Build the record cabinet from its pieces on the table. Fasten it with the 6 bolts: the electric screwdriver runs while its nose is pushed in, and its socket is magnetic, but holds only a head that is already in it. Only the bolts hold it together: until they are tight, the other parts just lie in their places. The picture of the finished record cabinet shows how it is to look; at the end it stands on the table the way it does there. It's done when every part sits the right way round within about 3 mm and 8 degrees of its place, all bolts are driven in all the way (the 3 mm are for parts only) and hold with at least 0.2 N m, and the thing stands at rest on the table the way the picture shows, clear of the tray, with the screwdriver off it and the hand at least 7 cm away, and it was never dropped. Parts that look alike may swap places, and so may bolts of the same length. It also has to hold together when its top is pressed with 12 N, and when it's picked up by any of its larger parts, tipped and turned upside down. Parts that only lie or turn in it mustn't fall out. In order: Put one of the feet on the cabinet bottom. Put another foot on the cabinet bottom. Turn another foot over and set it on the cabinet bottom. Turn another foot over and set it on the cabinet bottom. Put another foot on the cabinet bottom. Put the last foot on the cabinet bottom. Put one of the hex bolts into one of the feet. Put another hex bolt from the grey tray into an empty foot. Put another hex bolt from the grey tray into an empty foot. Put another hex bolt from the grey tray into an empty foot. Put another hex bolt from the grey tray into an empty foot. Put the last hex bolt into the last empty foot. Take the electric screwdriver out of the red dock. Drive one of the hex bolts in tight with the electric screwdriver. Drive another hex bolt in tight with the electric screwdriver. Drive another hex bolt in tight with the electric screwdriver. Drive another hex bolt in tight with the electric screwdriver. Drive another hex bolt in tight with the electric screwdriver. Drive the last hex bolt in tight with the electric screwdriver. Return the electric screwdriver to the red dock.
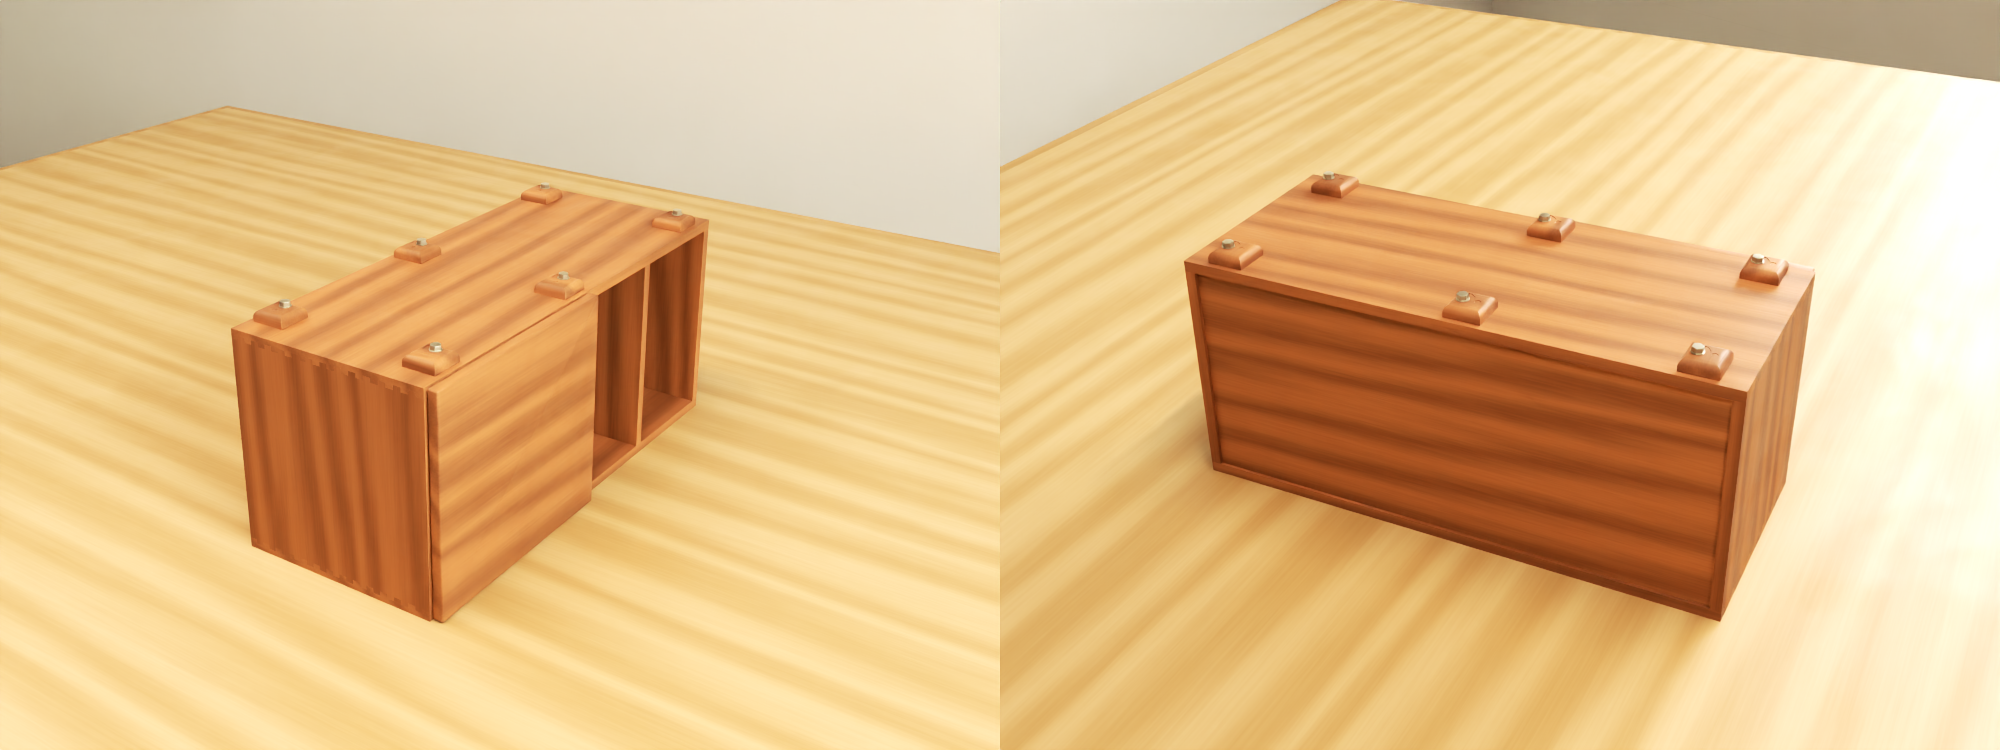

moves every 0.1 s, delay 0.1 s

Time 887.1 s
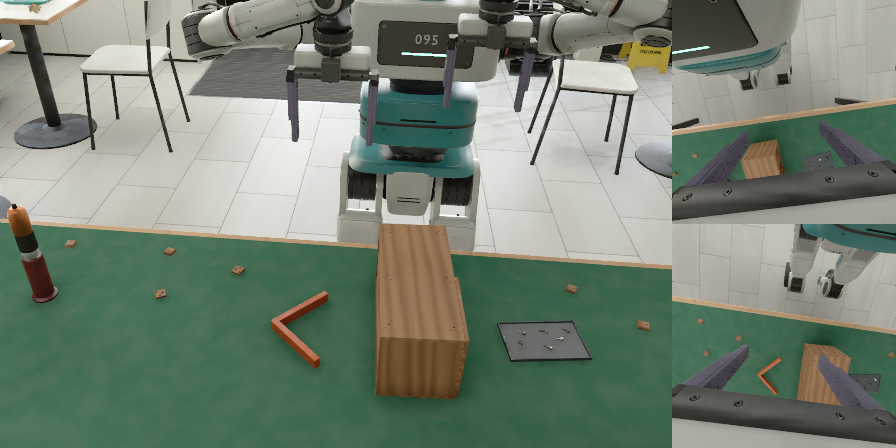C534 R501629509500600499600500491128e440590542 L575620531501600500600499490128e647574523

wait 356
R500501500 L500501500
hold
Re498495501 Le501495499
Le502491498
Le502490497
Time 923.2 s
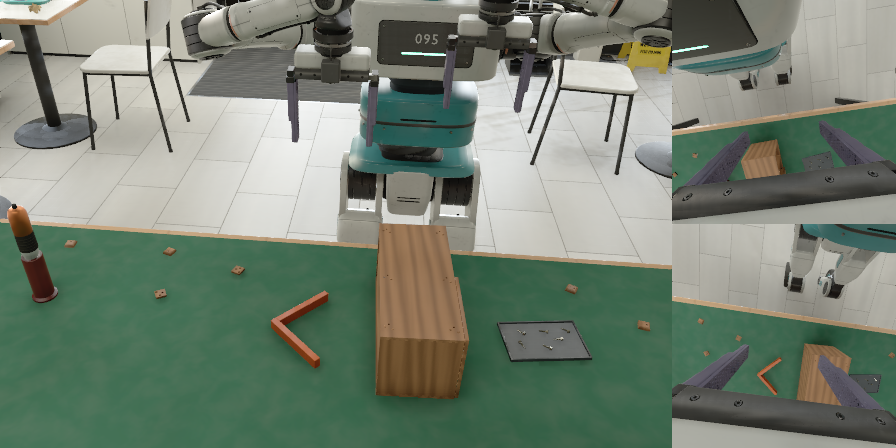C534 R501630509500600499600500491128e440589542 L575620531501600500600499490128e647573523

Le502491497
Le502491498
Le502491498
R500500500
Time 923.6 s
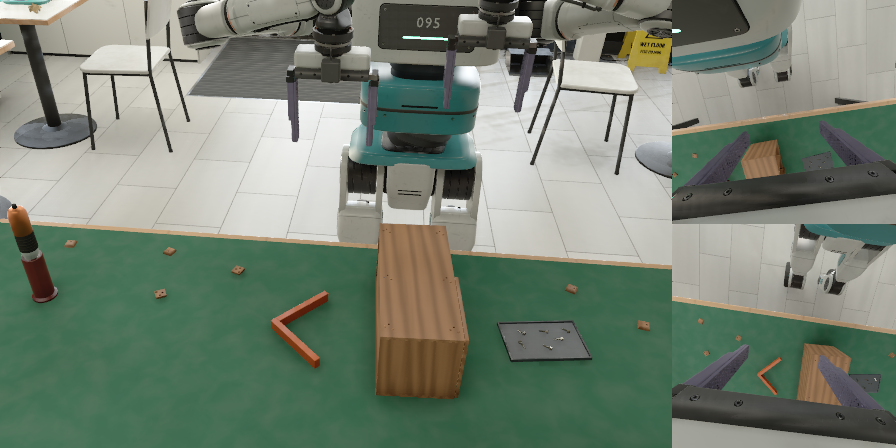C534 R501630509500600499600500491128e439585542 L575620531501600500600499490128e648569522

R500499500e498494501 L500499500e501494498
hold
hold
hold
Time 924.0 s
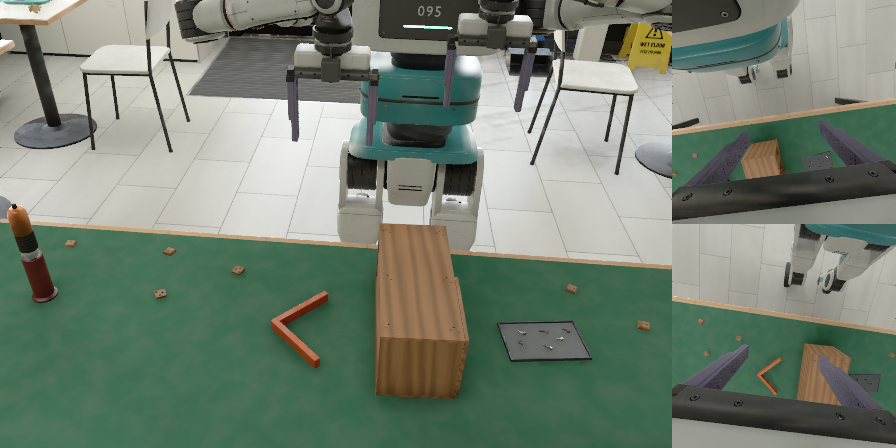C534 R501629509500600499600500491128e438582543 L575620531501600500600499490128e649566521

hold
hold
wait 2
B501500500
B510500500
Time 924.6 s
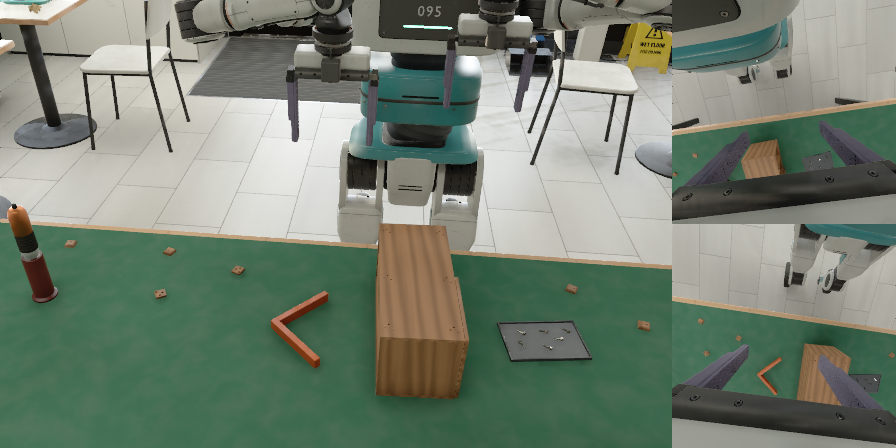C534 R501629509500600499600500491128e438582543 L575620531501600500600499490128e649566521

B525500500
B540500500
B550500500
B555500500
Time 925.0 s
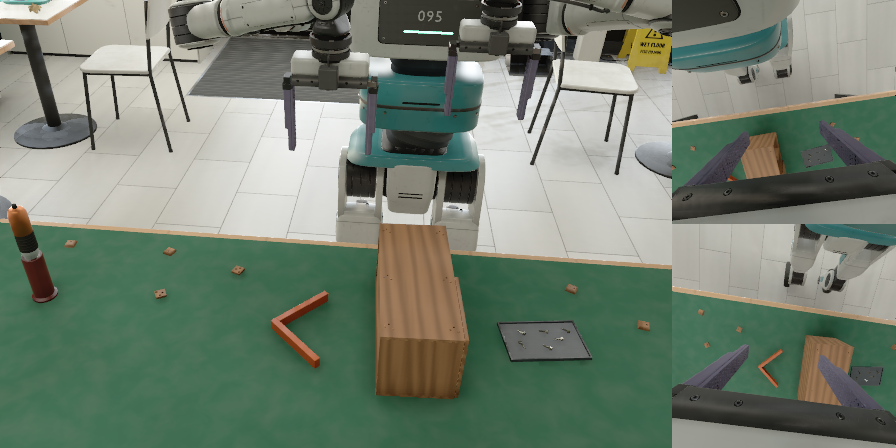C534 R500629497500600499600500491128e437582533 L574620518501600499600499490128e648566512

B553500500
B547500499
B535500499
B520500500
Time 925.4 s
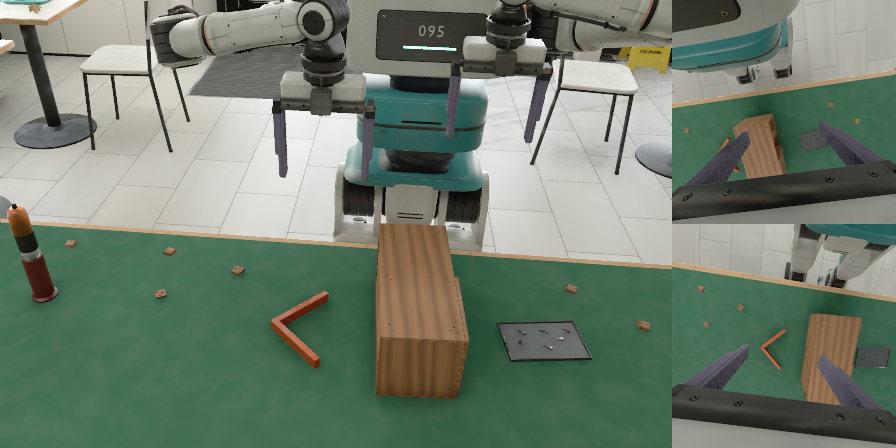C534 R498630474500600499600500490128e435582510 L571620496501600500600499490128e645566489

hold
hold
hold
hold
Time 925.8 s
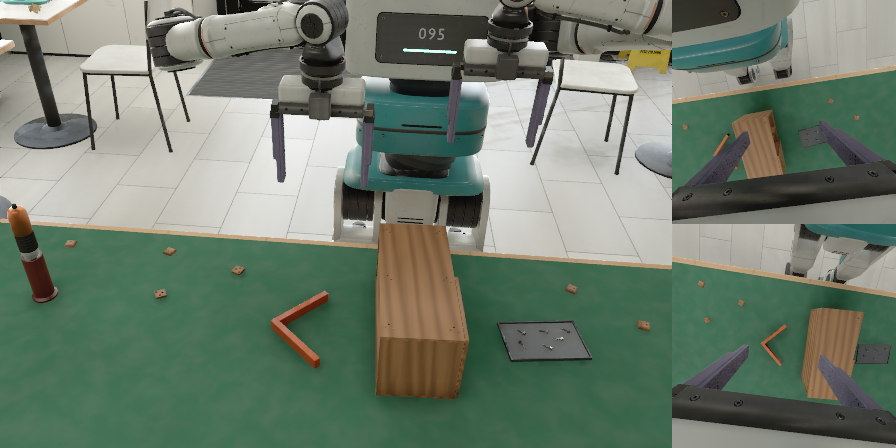C534 R498629472500600499600500491128e434582505 L571620494501600500600499490128e645566484

hold
hold
hold
hold
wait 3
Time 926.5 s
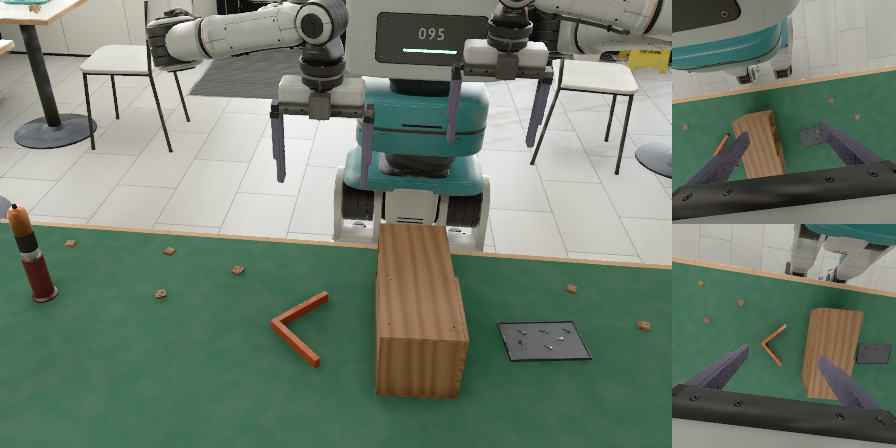C534 R498629471500600499600500491128e434582505 L571620493501600500600499490128e645566484

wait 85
R499500500500500500460
R495502502500502500460
R489504504500504500460e491496510
R483507506500507500500e485494517
R477509509500510500500
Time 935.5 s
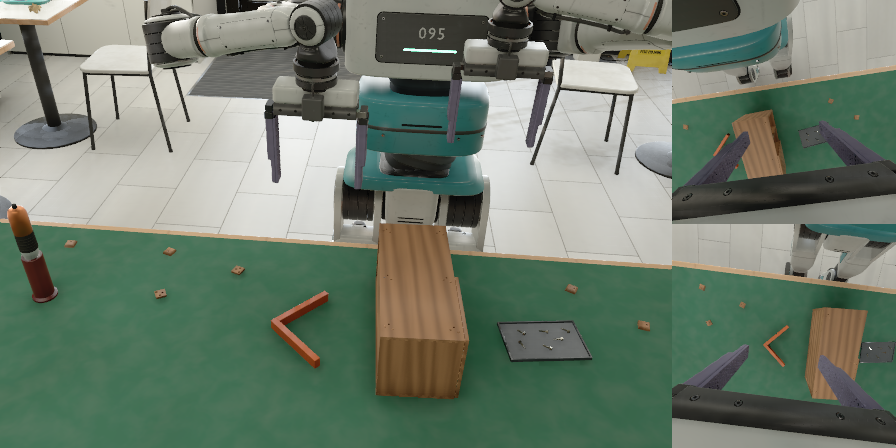C534 R495631472500600499599500486124e432582508 L571620493501600500600499490128e645566484

R470512511500511500460
R464513513500512500460
R459514514500512500467
R456514515501512500500
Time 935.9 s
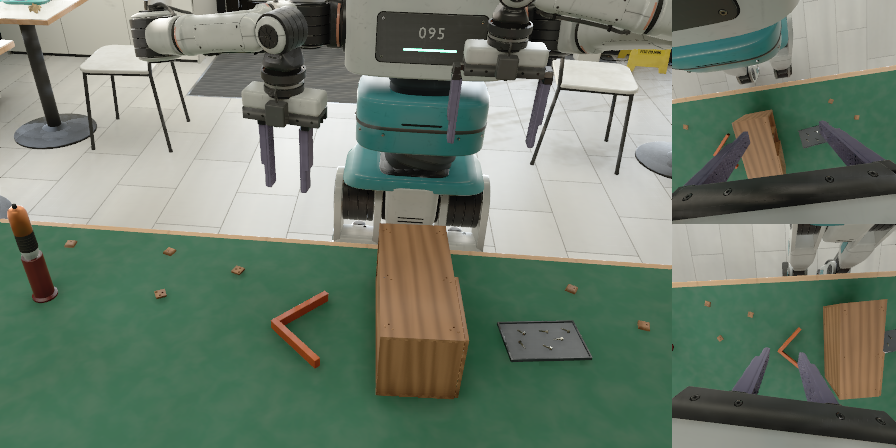C534 R481636477500600498595500469042e423583519 L571620493501600500600499490128e645566484

R456515516501512500500
R456515516500512501500
R456515516500512501500
R456516516500512500500
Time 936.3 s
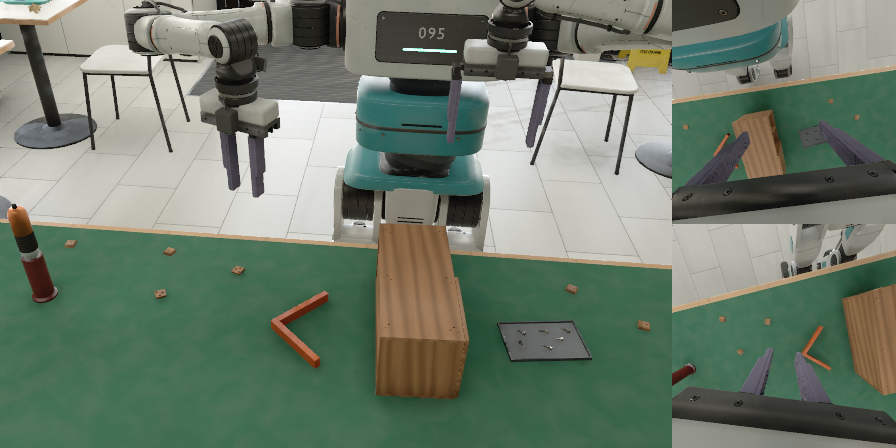C534 R461643484500600499588500452040e414587538 L571620493501600500600499490128e645566484

R457516516500512500500
R457516515500512501500
R457516515501512501500
R457516515501512500500
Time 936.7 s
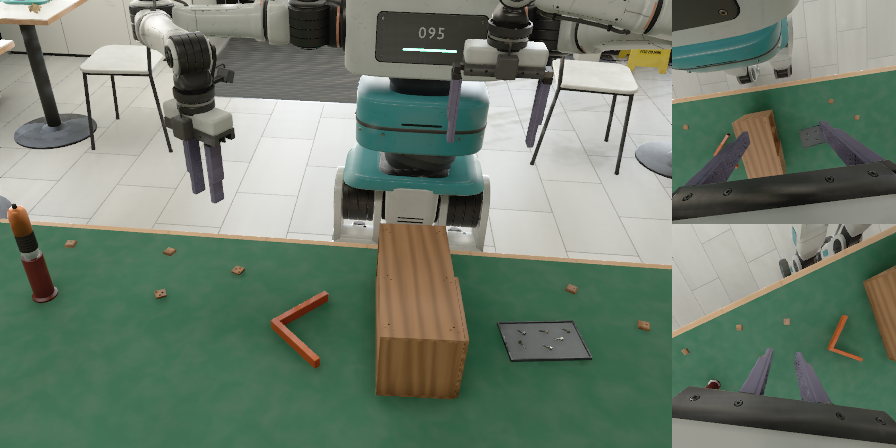C534 R442650490500600499578500437040e411588557 L571620493501600500600499490128e645566484

R457517515500512500500
R457517517500512501500
R457517517500512501500e503500524
R457518517500512501500
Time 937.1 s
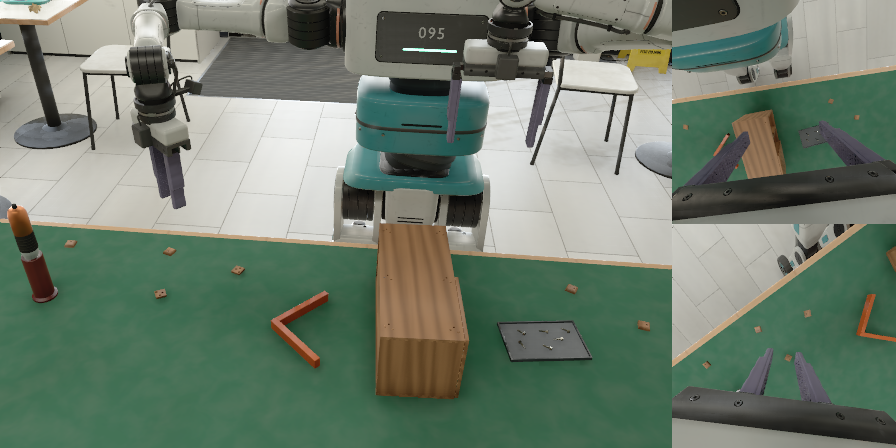C534 R423657497500600500565500424040e412587570 L571620493501600500600499490128e645566484

R458518516500512501500
R458518515500512501500
R457518515500512500500
R456517516499512500500
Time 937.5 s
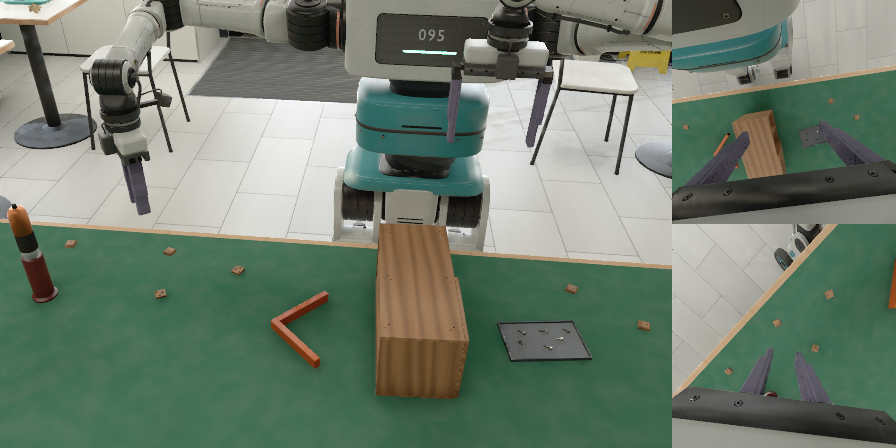C534 R405665504500600500550500413040e413586576 L571620493501600500600499490128e645567484

R457518516500512501500
R458519515500512501500e499504499
R458519514500512501500
R458520514500511501500
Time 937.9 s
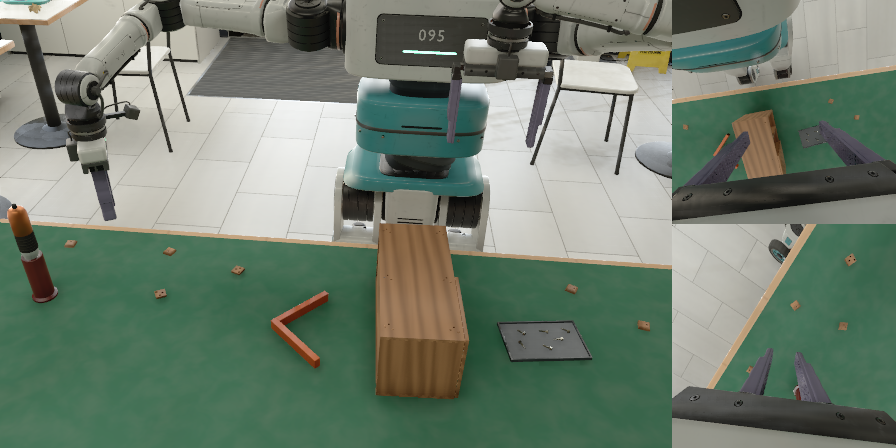C534 R386674510500600500533500405040e413586577 L571620493501600500600499490128e645567484

R459522515500511501500
R460524515500512501500
R463525513500512501500
R468524511500512501500
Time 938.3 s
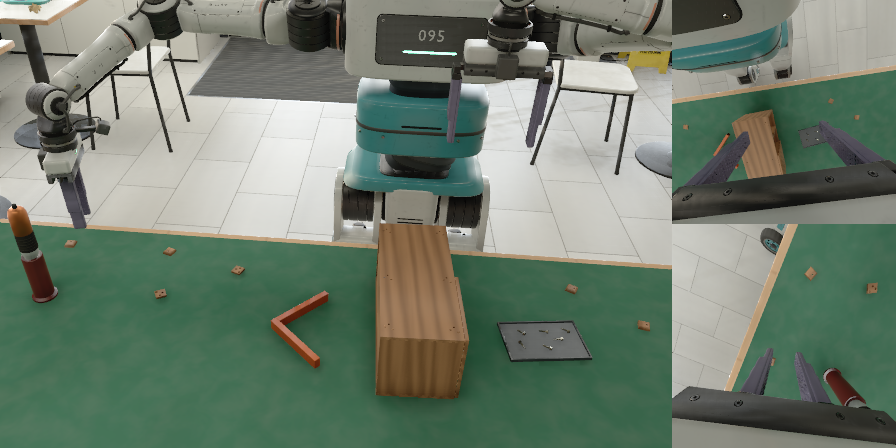C534 R368683516500600500515500401040e412588571 L571620493501600500600499490128e645567484

R476521509500512501500
R484518506500510501500
R491515503500507501500
R496512501500505501500e500502490
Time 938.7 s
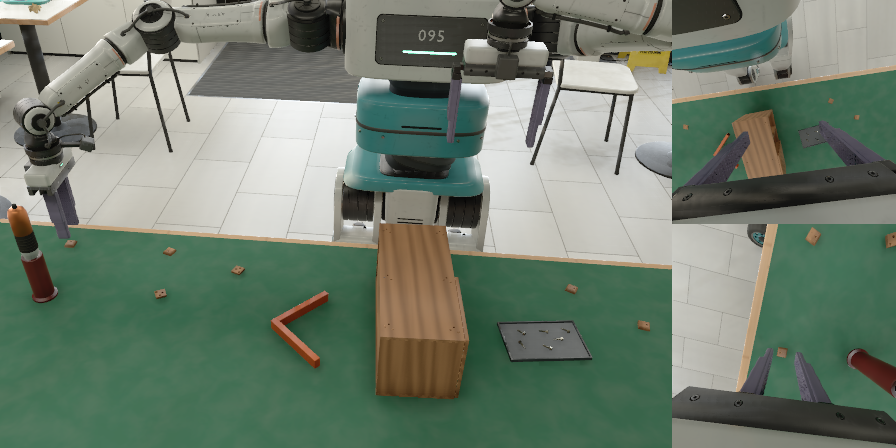C534 R358692519499600500499500400040e411592562 L571620493501600500600499490128e645567484

R499510500
R500507499
R500504499
hold
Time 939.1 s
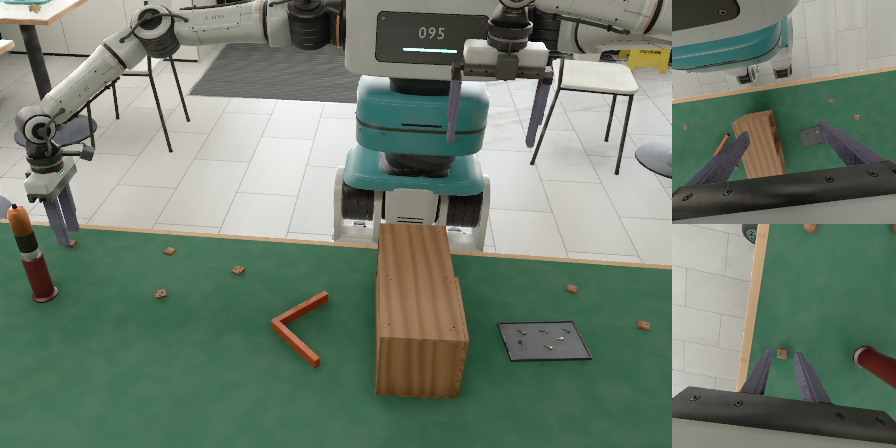C534 R358696519499600500496500400040e411594558 L571620493501600500600499490128e645566484

hold
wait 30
R499502501500500500487
R499505501
R499507501
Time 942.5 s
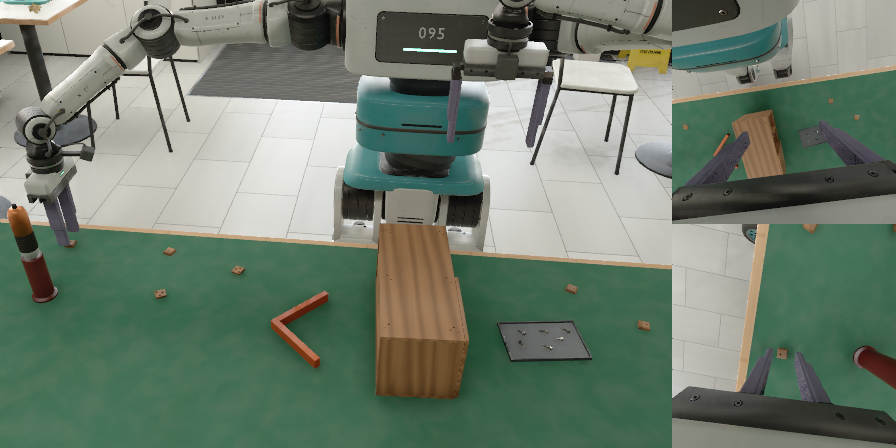C534 R357697519499600500496500400040e411594558 L571620493501600500600499490128e645566484

R499507501
R499506501
R499505501
R499504501
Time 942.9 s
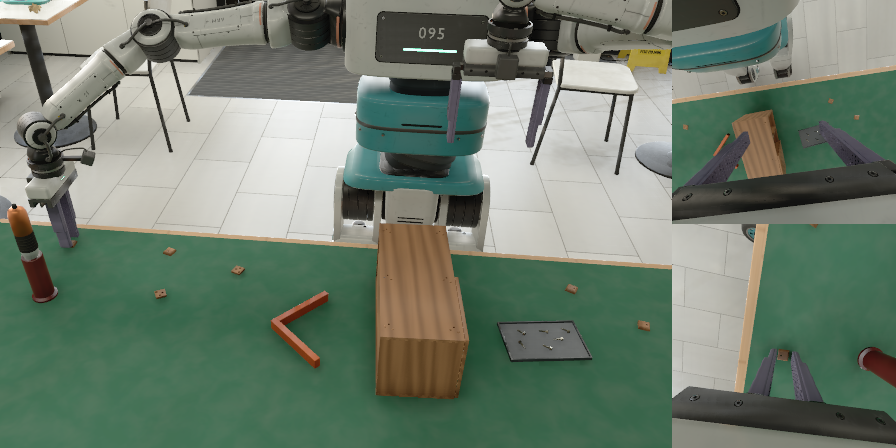C534 R357699520499600500496500400027e412595556 L571620493501600500600499490128e645566484

R500503500
R500503500
R500503500
R500503500
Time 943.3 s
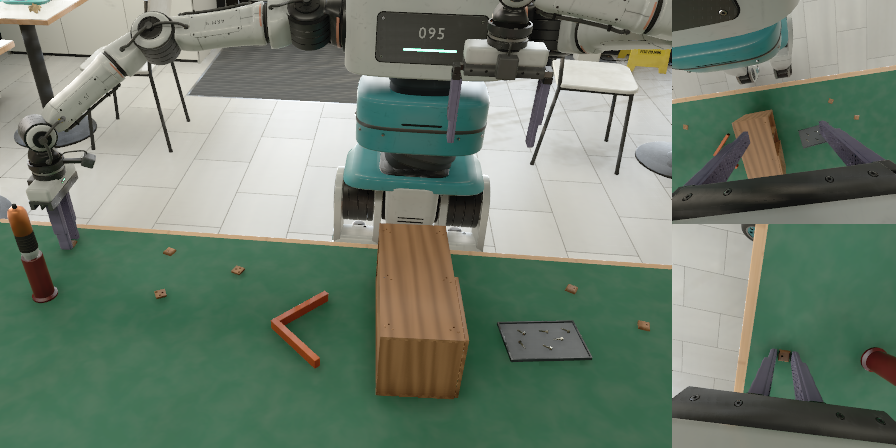C534 R357701520499600500496500400027e412596556 L571620493501600500600499490128e645566484

R500503500
R500503500
R500502500500499500473
hold
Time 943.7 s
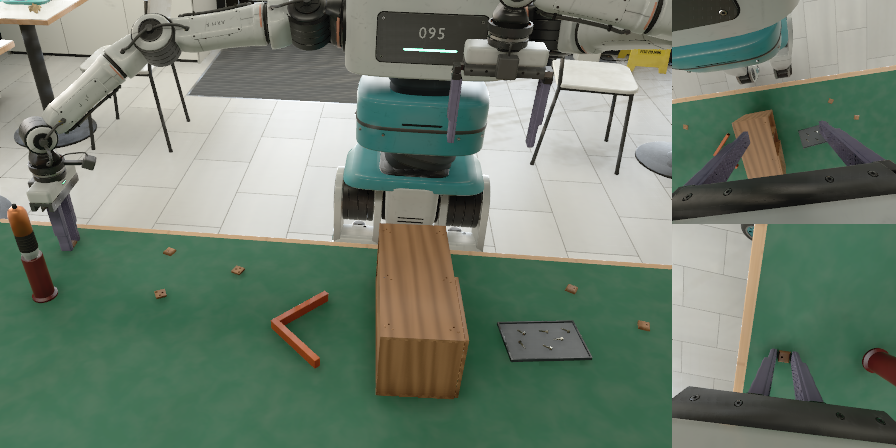C534 R357702520499600500496500400027e412597555 L571620493501600500600499490128e645566484

hold
hold
hold
hold
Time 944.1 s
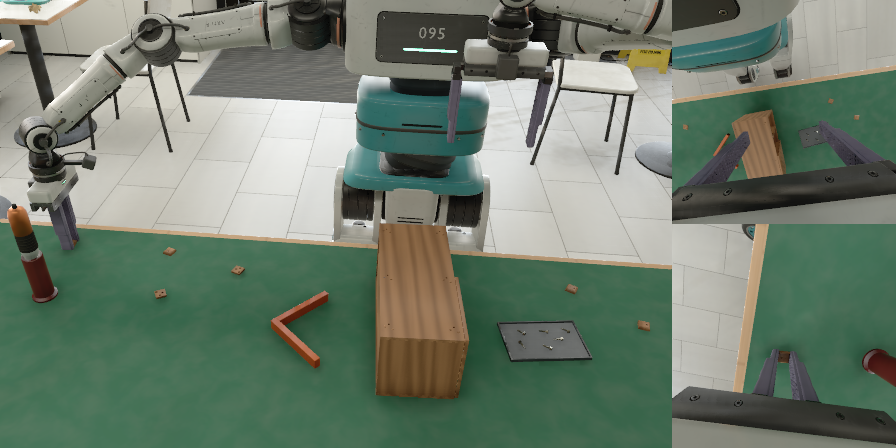C534 R357702520499600500497500400020e412597555 L571620493501600500600499490128e645566484

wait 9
R500499500
R500495499
R502489498
R507485496
R516482491
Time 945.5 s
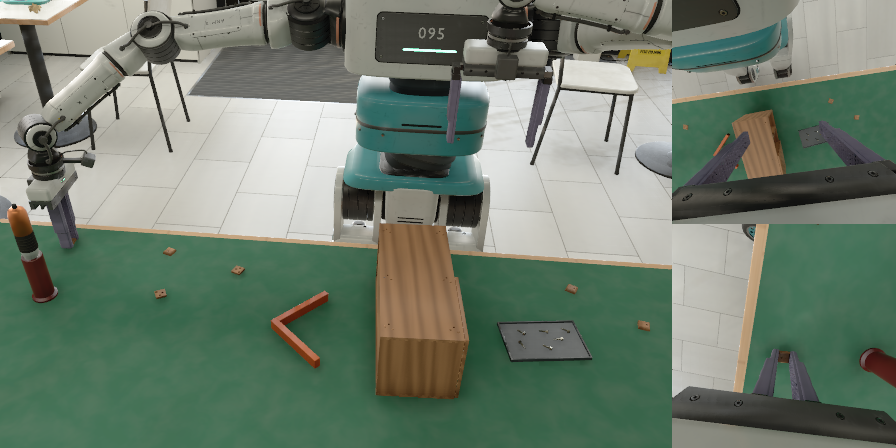C534 R357700520499600500497500400020e412595557 L571620493501600500600499490128e645566484

R525480487500501499500
R533480482
R538481479
R540483477
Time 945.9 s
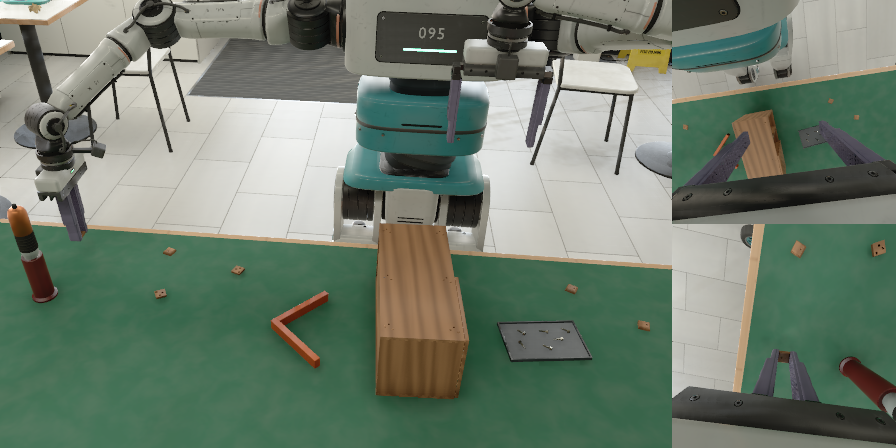C534 R367691514499600500496500400020e411590565 L571620493501600500600499490128e645566484

R540485476e501500508
R540486476
R541486476
R542486476
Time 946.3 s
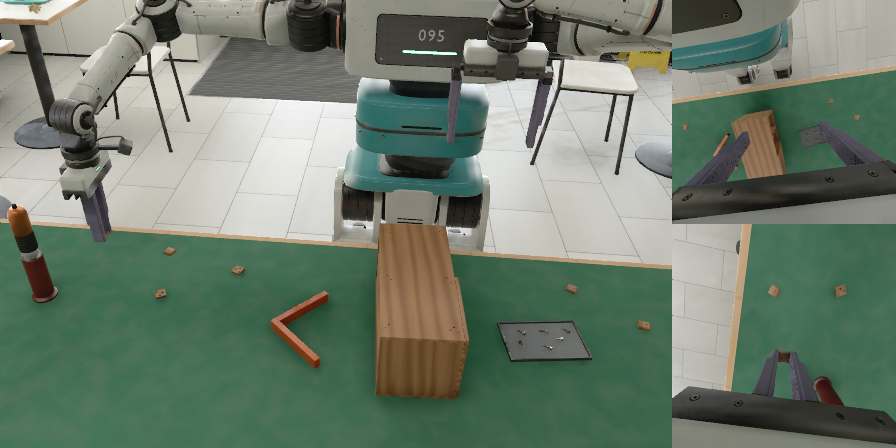C534 R385684504499600500496500400020e412589569 L571620493501600500600499490128e645567484

R542487476
R541488476
R541489476
R541490475
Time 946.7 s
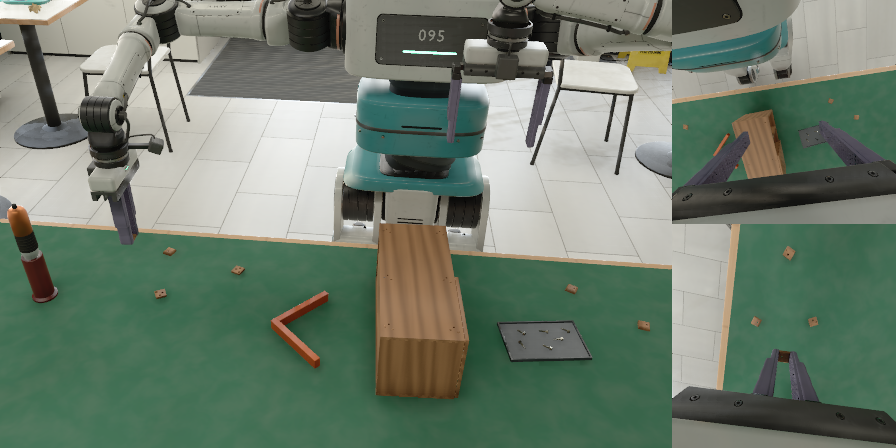C534 R403678494499600501496501400020e411589566 L571620493501600500600499490128e645567484

R541490475e500500478
R541490476
R541491477
R541492477e502501472
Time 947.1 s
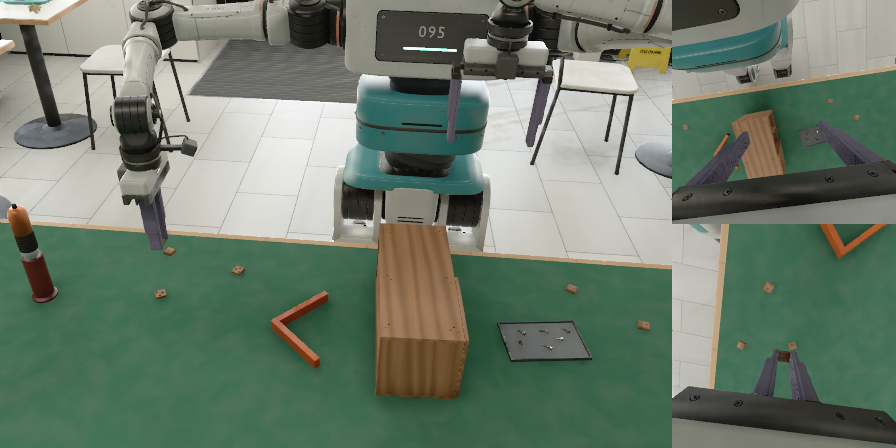C534 R422673483499600501496501400020e411590556 L571620493501600500600499490128e645566484

R541491475
R542491474
R542491475e508501466
R541491476 Le500503501
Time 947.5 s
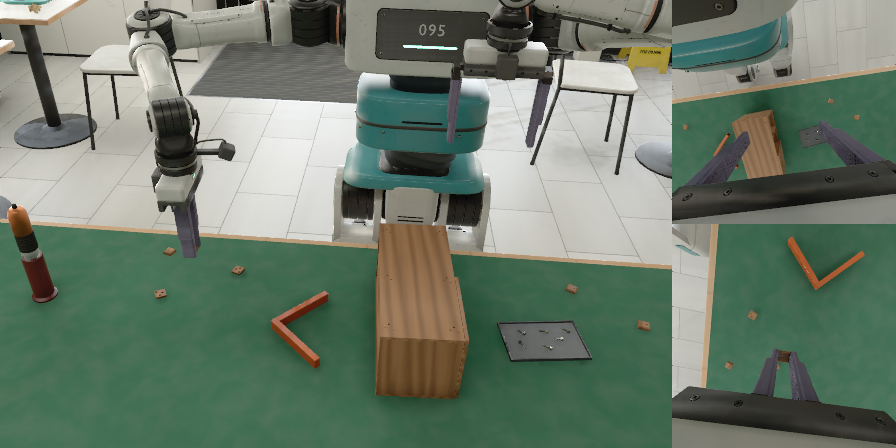C534 R440670473499600501496501400020e413591543 L571620493501600500600499490128e645565484

R541492475e512499464
R542493475
R542491474499500500500
R541494476
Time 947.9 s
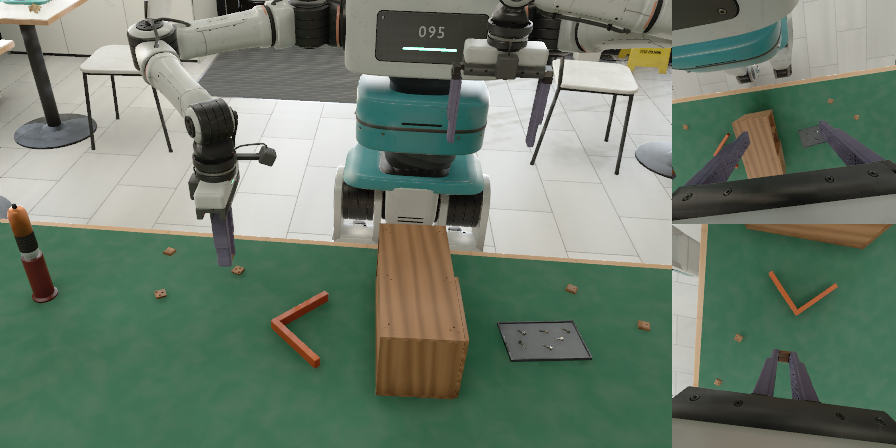C534 R458666462499600501496501400020e419591526 L571620493501600500600499490128e645565484

R541493476
R542494476e525496466
R542494476 Le500503501
R542495475e530498468
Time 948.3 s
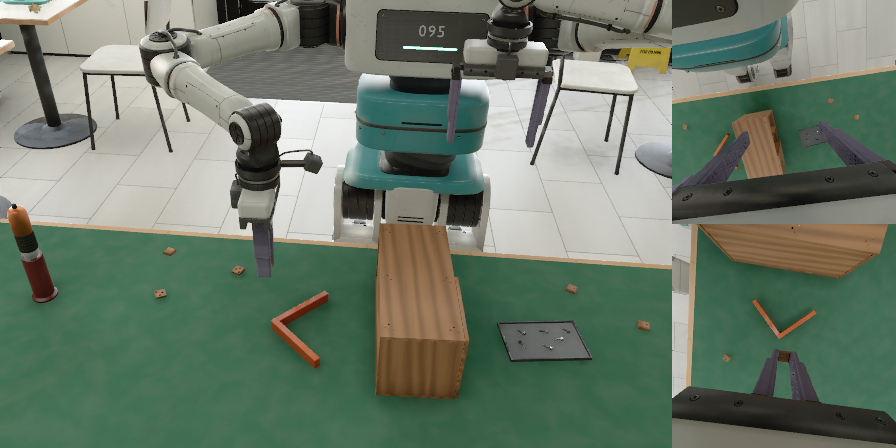C534 R477663452499600501496501400020e429591511 L571620493501600500600499490128e645565484

R542495475
R542493474
R542496475
R542496475
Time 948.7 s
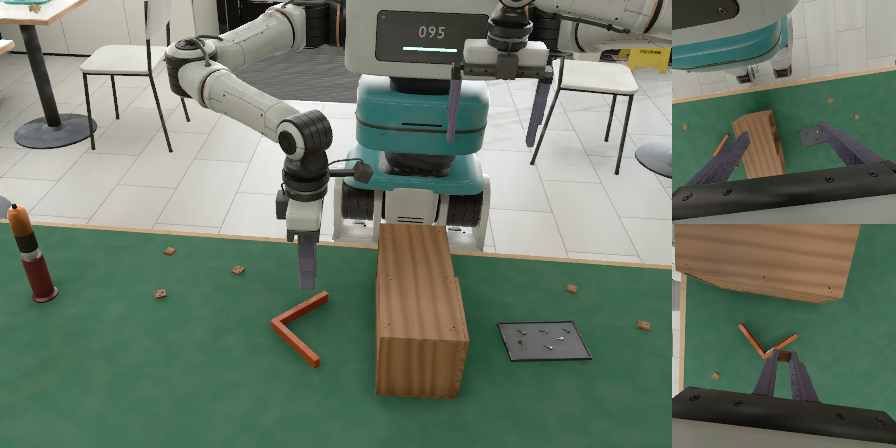C534 R495661441499600501496501400020e444590497 L571620493501600500600499490128e645566484

R542498477
R540499477
R538500477
R531503481
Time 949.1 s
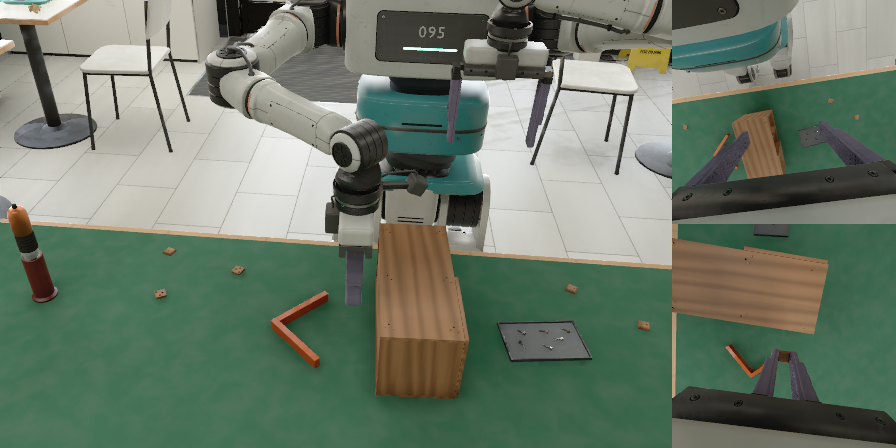C534 R514660431499600501496501400020e463590487 L571620493501600500600499490128e645566484

R523505486
R515508491
R509509495
R504509498
